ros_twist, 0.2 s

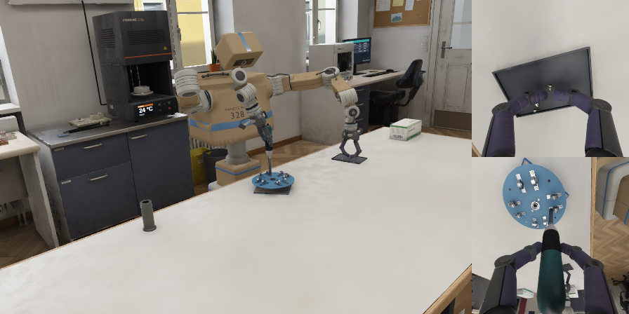R 387 -129 189, 13 35 -93, -94 35 0, 24, tips 0 -19 145, 0 21 145. L 461 354 12, 0 -1 -100, 100 -4 0, 7, tips 0 12 130, 0 -12 131. Base. Camera 1536 -1216 643, -75 59 -31, 63 77 -7

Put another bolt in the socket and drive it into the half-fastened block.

right_twist: {linear: {x: 0.000, y: 0.000, z: 0.000}, angular: {x: 0.00, y: 0.00, z: 0.00}}
right_gripper: {position: 0.009}
right_thumb: {thumb_x: 0.000, thumb_y: 0.000, thumb_z: 0.000}
right_index: {index_x: 0.000, index_y: 0.000, index_z: 0.000}
left_twist: {linear: {x: 0.006, y: -0.005, z: -0.027}, angular: {x: -0.01, y: 0.03, z: 0.07}}
left_gripper: {position: 0.007}
left_thumb: {thumb_x: 0.000, thumb_y: 0.000, thumb_z: 0.000}
left_index: {index_x: 0.000, index_y: 0.000, index_z: 0.000}
cmd_vel: {linear: {x: 0.000, y: 0.000}, angular: {z: 0.00}}
